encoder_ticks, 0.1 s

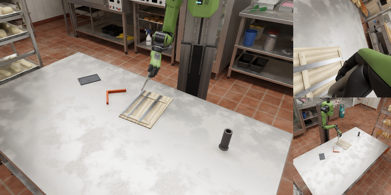R joints -6 8 122 -79 -28, 436 -225 177, 6 -40 -91, 92 37 -10, 21, tips 16 22 124, 24 57 125, 6 59 125, -11 44 56. Torso joints 829. Base. Camera 1537 94 845, -77 -24 -59, -30 95 0
1983,2133,3435,1149,1731,21,16,22,124,24,57,125,6,59,125,-11,44,56,829,0,0,2048

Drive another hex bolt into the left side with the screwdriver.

2015,2086,3429,1120,1802,6,16,40,120,23,49,122,6,49,120,-10,43,56,829,0,0,2048
